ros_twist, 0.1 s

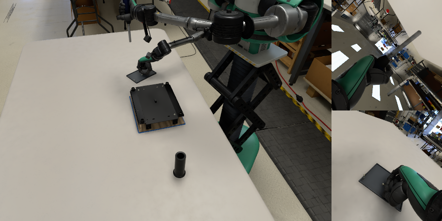R 412 -333 8, 20 5 -98, 40 -92 3, 0, tips 18 40 106, 19 53 108, 6 45 62, -10 43 56, -22 42 51. L 539 -322 388, 78 -62 -7, 62 77 13, 0, tips 35 -64 102, 20 -38 67, 5 -37 67, -9 -33 63, -22 -32 60. Base. Camera 865 750 819, -36 -64 -68, -88 48 1

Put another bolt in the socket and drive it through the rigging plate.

right_twist: {linear: {x: 0.004, y: 0.005, z: 0.032}, angular: {x: 0.15, y: -0.08, z: 0.09}}
right_gripper: {position: 0.000}
right_thumb: {thumb_x: 0.000, thumb_y: 0.000, thumb_z: 0.000}
right_index: {index_x: 0.000, index_y: 0.000, index_z: 0.000}
right_middle: {middle_x: 0.000, middle_y: 0.000, middle_z: 0.000}
right_ring: {ring_x: 0.000, ring_y: 0.000, ring_z: 0.000}
right_little: {little_x: 0.000, little_y: 0.000, little_z: 0.000}
left_twist: {linear: {x: 0.000, y: 0.000, z: 0.000}, angular: {x: 0.00, y: 0.00, z: 0.00}}
left_gripper: {position: 0.000}
left_thumb: {thumb_x: 0.000, thumb_y: 0.000, thumb_z: 0.000}
left_index: {index_x: 0.000, index_y: 0.000, index_z: 0.000}
left_middle: {middle_x: 0.000, middle_y: 0.000, middle_z: 0.000}
left_ring: {ring_x: 0.000, ring_y: 0.000, ring_z: 0.000}
left_little: {little_x: 0.000, little_y: 0.000, little_z: 0.000}
cmd_vel: {linear: {x: 0.000, y: 0.000}, angular: {z: 0.00}}
